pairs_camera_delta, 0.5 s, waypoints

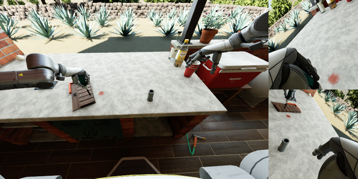R 357 -113 487, 0 70 72, -79 -44 42, 104, tips 9 -10 133, 26 112 135, 7 112 136, -11 43 71. L -326 -36 590, 2 66 75, -49 66 -57, 21, tips 16 -32 133, 25 -64 134, 6 -75 136, -12 -65 131. Base. Camera 553, 0 -69 -72

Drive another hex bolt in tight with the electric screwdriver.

R: position x=+1 y=+0 z=+0 grip=-1 thumb thumb_x=+0 thumb_y=+0 thumb_z=+1 index index_x=+0 index_y=+0 index_z=+0 middle middle_x=+0 middle_y=+0 middle_z=+0 ring ring_x=+0 ring_y=+0 ring_z=-1 | L: position x=+0 y=+1 z=+1 rotation rx=+0.5 ry=-0.1 rz=+0.7 grip=-14 thumb thumb_x=-10 thumb_y=-24 thumb_z=-9 index index_x=+0 index_y=+3 index_z=-1 middle middle_x=+0 middle_y=+17 middle_z=-7 ring ring_x=+1 ring_y=+5 ring_z=-2 | base forward=+0 left=+0 turn_left=+0.0
